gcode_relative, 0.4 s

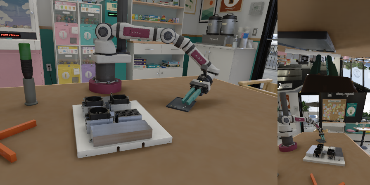R 357 248 29, 32 -85 -41, 94 35 0, 12. Camera 949 -277 298, -85 43 -30, 43 90 5

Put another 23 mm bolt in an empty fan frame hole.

G91 G1 X1.4 Y-1.0 Z-7.7 A-0.1 B-0.1 C-0.6 S11.8
